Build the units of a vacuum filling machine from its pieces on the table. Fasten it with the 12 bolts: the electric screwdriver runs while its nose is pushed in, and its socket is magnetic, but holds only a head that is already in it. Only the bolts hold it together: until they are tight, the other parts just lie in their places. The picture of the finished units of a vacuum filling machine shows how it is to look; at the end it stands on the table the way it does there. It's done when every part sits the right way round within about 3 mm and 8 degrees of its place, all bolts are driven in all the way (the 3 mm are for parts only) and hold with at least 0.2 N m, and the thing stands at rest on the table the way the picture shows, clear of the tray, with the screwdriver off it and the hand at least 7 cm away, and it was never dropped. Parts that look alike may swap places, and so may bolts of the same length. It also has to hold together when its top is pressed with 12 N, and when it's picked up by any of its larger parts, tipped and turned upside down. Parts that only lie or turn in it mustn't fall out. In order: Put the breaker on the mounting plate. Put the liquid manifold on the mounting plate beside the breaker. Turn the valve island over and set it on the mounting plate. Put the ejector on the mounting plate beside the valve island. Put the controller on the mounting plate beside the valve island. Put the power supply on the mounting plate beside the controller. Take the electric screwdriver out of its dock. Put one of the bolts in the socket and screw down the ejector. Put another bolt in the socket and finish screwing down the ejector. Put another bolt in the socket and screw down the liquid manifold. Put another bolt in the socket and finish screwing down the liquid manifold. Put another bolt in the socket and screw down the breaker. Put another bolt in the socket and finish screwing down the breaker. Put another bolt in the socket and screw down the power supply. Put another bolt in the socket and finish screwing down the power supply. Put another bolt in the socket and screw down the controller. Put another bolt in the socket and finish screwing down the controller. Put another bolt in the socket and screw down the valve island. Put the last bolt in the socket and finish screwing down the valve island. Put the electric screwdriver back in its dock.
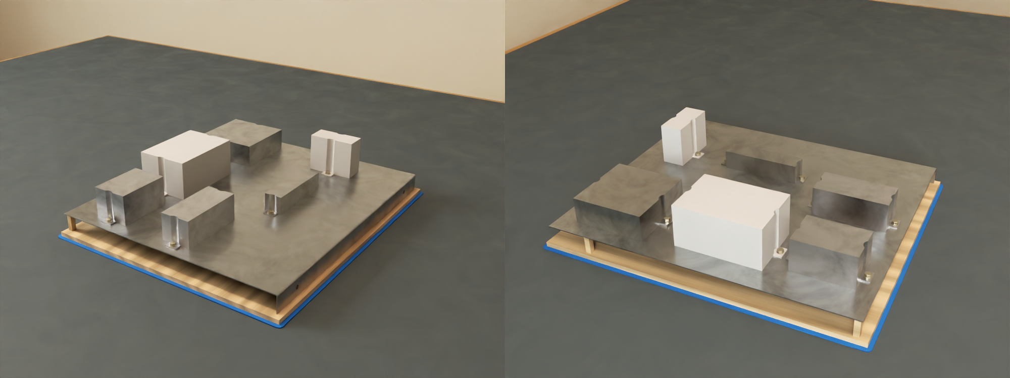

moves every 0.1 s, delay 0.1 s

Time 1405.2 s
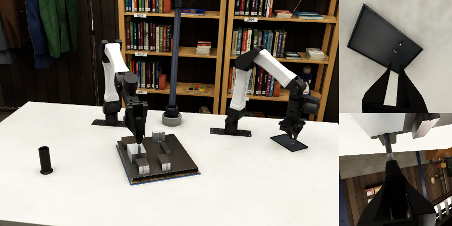C524 R477666556536544418592499540032 L646694617502600501570499429018

L502512506
L500509501
L499505500
L500503500
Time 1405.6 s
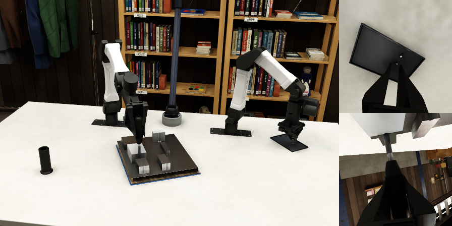C524 R477666556536544418592499540032 L647698619502600502567500426018

hold
hold
hold
hold
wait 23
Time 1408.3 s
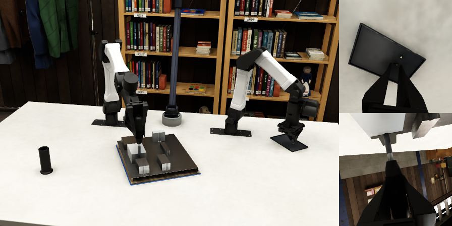C524 R477666556536544418592499540032 L647698619502600502567501426018

hold
hold
hold
hold
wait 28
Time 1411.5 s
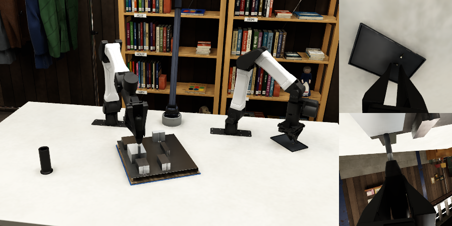C524 R477666556536544418592499540032 L647698619502600502567501426018

hold
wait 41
L500501500500499500500
L499502499501498500500
L499504498501497500500
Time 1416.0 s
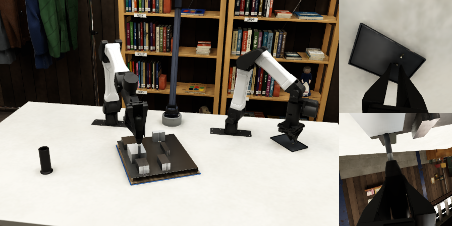C524 R477666556536544418592499540032 L647698619502600502568501426018

L499507498501497500500
L499507499
L500507500
L500505501500499500500
